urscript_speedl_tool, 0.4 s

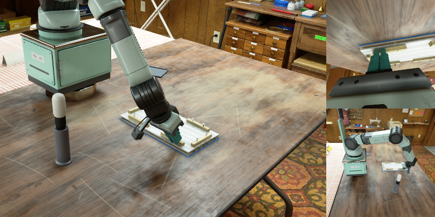R 66 616 1000, 38 84 38, -73 2 69, 6. Camera 655, 2 46 89, 100 -5 0

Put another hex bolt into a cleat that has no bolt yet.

speedl(in_tool([0.003, 0.000, 0.005, 0.00, 0.00, 0.00]), a=5)
rq_move(198)
